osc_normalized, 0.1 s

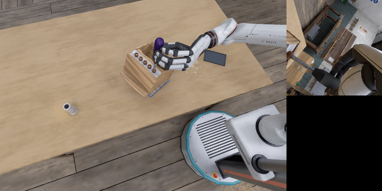R 525 512 343, 51 86 -6, -86 51 -4, 29, tips 22 41 176, 30 92 178, 6 92 178, -18 91 172, -39 89 155. Base. Camera 198 706 838, 32 -14 -94, -32 -95 3

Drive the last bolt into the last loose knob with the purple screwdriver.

[0.001, -0.007, 0.002, 0.000, 0.000, 0.000, 0.78, 0.000, 0.000, 0.000, 0.000, 0.000, 0.000, 0.000, 0.000, 0.000, 0.000, 0.000, 0.000, 0.000, 0.000, 0.000, 0.000, 0.000, 0.000]
